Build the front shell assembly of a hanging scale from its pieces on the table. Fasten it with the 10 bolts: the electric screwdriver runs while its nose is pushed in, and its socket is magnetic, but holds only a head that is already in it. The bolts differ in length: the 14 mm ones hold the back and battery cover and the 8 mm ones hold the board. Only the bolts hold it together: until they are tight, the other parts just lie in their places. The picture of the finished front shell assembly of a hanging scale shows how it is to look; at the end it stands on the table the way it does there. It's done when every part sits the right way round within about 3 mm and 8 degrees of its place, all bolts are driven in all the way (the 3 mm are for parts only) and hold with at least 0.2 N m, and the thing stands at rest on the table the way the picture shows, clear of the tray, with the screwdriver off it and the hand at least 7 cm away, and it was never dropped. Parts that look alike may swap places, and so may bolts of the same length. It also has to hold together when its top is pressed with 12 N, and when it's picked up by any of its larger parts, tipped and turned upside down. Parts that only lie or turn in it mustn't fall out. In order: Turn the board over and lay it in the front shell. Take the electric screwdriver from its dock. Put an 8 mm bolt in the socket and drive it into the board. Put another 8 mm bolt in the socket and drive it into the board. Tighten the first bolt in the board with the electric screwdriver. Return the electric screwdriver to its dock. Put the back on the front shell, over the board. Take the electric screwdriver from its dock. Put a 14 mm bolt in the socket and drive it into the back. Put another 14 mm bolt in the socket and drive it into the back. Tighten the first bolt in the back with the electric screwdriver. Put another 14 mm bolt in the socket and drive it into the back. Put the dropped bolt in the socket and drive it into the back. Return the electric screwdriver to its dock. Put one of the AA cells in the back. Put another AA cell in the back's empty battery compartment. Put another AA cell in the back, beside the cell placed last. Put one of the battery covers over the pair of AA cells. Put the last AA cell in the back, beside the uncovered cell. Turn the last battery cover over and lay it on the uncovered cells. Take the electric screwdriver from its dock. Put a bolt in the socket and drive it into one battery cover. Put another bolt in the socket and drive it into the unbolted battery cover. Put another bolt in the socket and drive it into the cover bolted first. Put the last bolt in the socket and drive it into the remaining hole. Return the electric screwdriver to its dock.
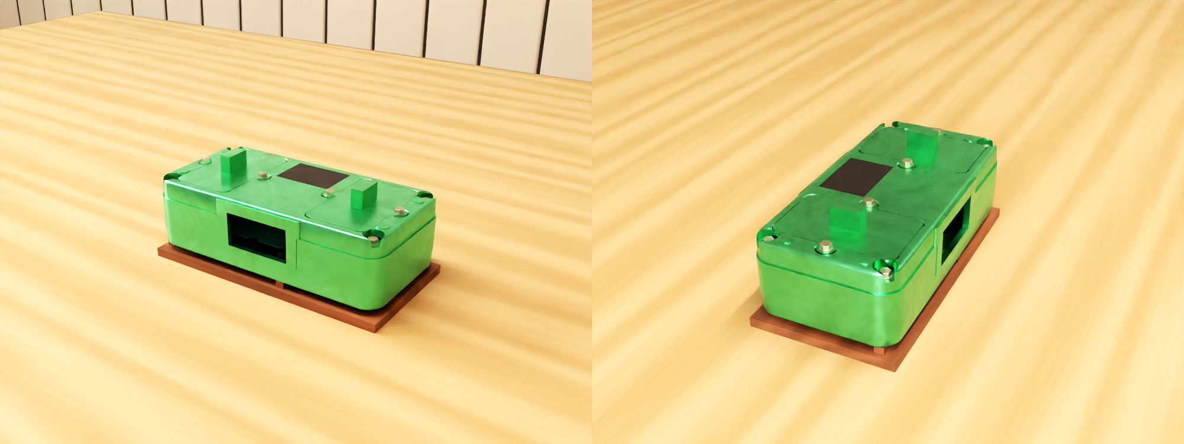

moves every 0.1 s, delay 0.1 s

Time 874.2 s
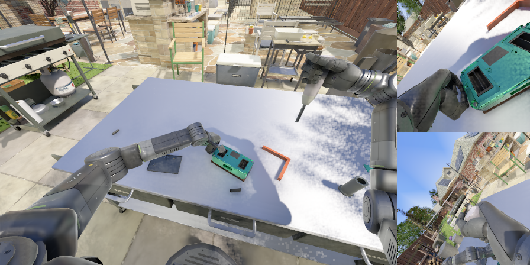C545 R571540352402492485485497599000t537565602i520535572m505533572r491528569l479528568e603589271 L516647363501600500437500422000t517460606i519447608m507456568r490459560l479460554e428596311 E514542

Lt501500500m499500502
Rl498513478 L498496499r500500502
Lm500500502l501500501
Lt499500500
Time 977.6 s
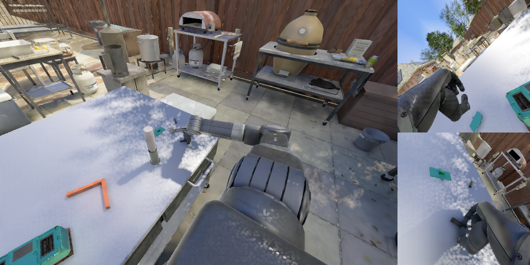C542 R490650395500600500471500596002t518534607i519556608m507545562r490543556l478542551e569588339 L361603241460588527560547435000t518464607i518442608m506457574r490460566l479461559e426623162 E443541

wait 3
Re499510495
Re499518491
R500497500e498517491
R499491500
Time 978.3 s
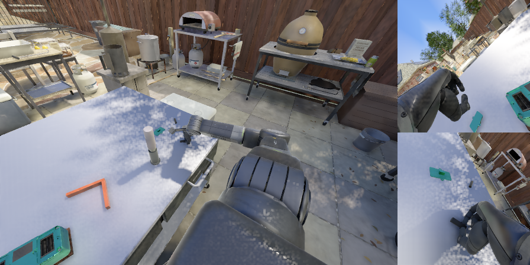C542 R490650395500600499471501596002t518534607i519556608m507545562r490543556l478542551e569591337 L361603241460588527560547435000t518464607i518442608m506457574r490460566l479461559e426623162 E443541

R499483500
R498474499
R497464498
R493454494500499500500
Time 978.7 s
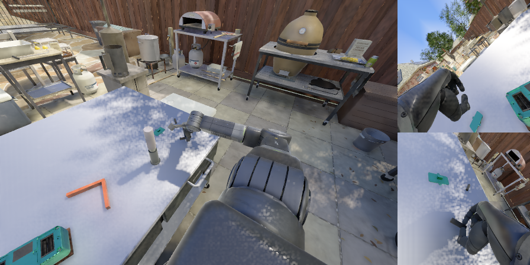C542 R490643395500600500471500596002t517534607i519556608m507545562r490543556l478542551e569591337 L361603241460588527560547435000t518464607i518442608m506457574r490460566l479461559e426623162 E443541

R489448490499496500500
R485446488498494500500
R483445488498494501500e495473515
R482444488498494501500
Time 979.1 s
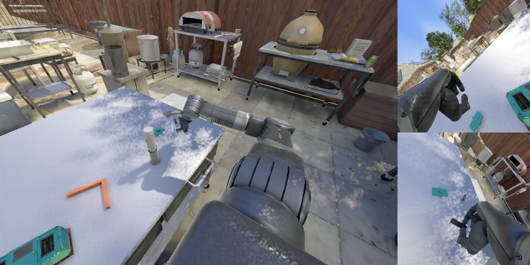C542 R486625392500600499467501594002t517534607i519556608m507545562r490543556l478542551e569582341 L361603241460588527560547435000t518464607i518442608m506457574r490460566l479461559e426623162 E443541

R482444488498493500500
R483444488498493500500
R484446488498494500500e483489511
R484447489498494501500t501509495
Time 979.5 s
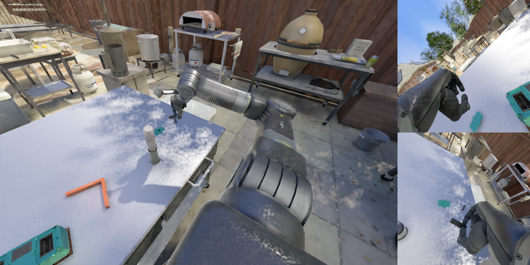C542 R479600386500600496457503590002t517534607i519556608m507545562r490543556l478542551e566569347 L362602241460588527560547435000t518464607i518442608m506457574r490460566l479461559e426622162 E443541

R482448489498493501500
R480450487499492501500
R475453482499490501500
R466465474498486501500i502490494e456501511
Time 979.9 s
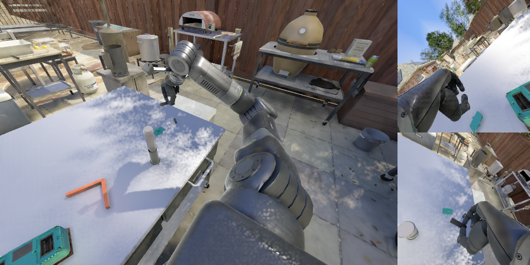C542 R472580381499600494448504585001t518534607i519556608m507545562r490543556l478542551e554572352 L361603241460588527560547435000t518464607i518442608m506457574r490460566l479461559e426623162 E443541

R459480469498483501500e460499508
R455491465499482502500
R454496463499481502500
R455499462499481502500
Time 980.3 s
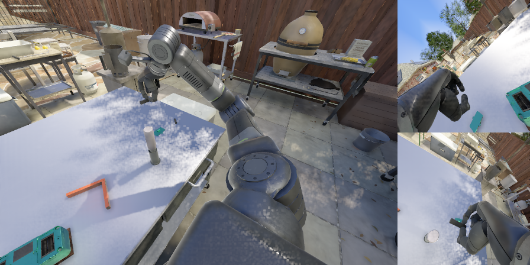C542 R456573369499600492430505571001t518534606i521556608m507545562r490543556l478542551e537573356 L361603241460588527560547435000t518464607i518442608m506457574r490460566l479461559e426623162 E443541

R456500463498481502500
R454500463498480502500
R454499462499480502500
R455498459500480502500t501509496
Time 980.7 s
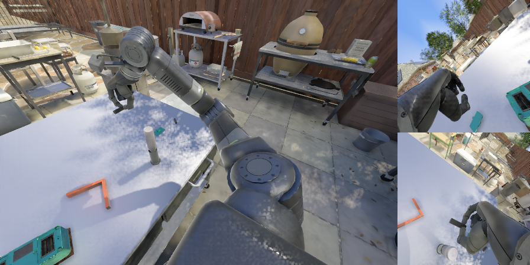C542 R440573356500599490415505552001t518534606i521556608m507545562r490543556l478542551e520576355 L361603241460588527560547435000t518464607i518442608m506457574r490460566l479461559e427623162 E443541

R458498456502479502500
R462498454504478502500
R465499452505477503500
R465499452506477503500
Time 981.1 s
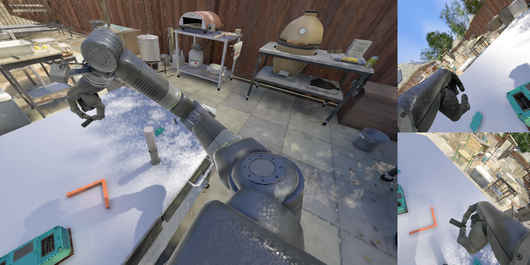C542 R421573337500600493402502521001t518534607i521555608m507545562r490543556l478542551e503576351 L361603241461588527560547435000t518464607i518442608m506457574r490460566l479461559e427623162 E443541

R465498453506477503500
R464498453506477503500
R465500454506477503500
R468508454506477503500
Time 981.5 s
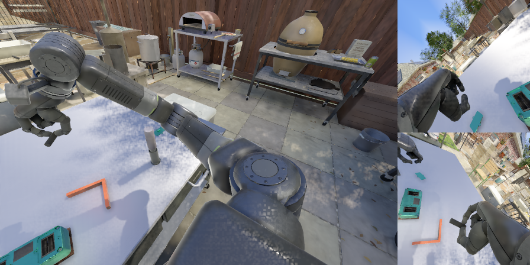C542 R406573319498600501401498488001t518534607i521555608m507545562r490543556l478542551e488575345 L362603241461588527560547435000t518464607i518442608m506457574r490460566l479461559e427623162 E443541

R472518458506479503500
R479532465506483503500
R484544473505486503500
R489551477505488502500t502509496
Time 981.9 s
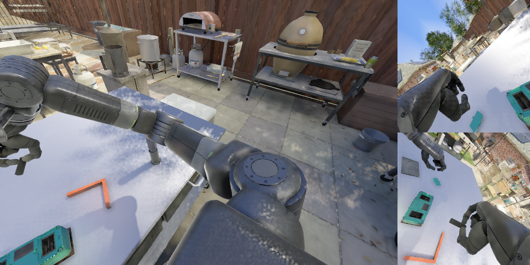C542 R396582304494599509408498462001t518534607i521555608m507545562r490543556l478542551e478577337 L362603241461588527560547435000t518464607i518442608m506457574r490460566l479461559e427623162 E443541

R490553478504489502500
R490552478504489502500t502509495
R490552479504490502500
R491547481505491502500
